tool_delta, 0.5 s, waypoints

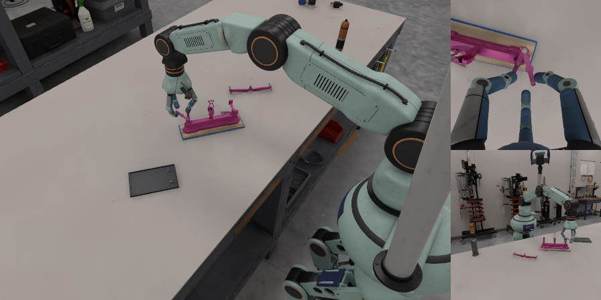R -161 749 905, 0 100 -1, -100 0 0, 33, tips 0 -26 147, 21 12 147, -20 12 146. Base. Camera 836, 0 73 69, 100 1 0

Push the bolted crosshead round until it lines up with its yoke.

R499499500500500500499t500500500i499499500m499500500 B500500500
